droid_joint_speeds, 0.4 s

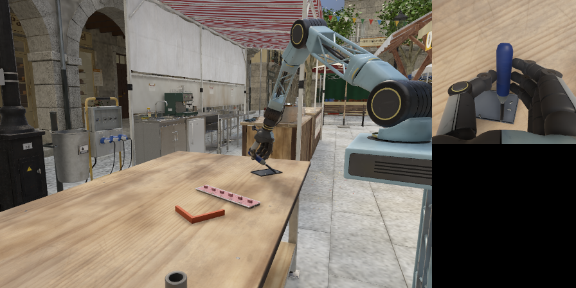R joints 35 52 -7 91 40 19 36, 725 -509 835, 37 -14 -92, -36 -93 0, 25, tips 0 -26 175, 30 23 178, 0 23 177, -30 23 177. Torso joints 513. Base. Camera 82 1012 1177, 51 -84 -16, -86 -52 0

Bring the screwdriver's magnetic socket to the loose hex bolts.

[0.01, 0.00, 0.01, 0.02, 0.00, -0.02, -0.02, 0.93, 0.000, 0.000, 0.000, 0.000, 0.000, 0.000, 0.000, 0.000, 0.000, 0.000, 0.000, 0.000, 0.000, 0.000, 0.000, 0.000]
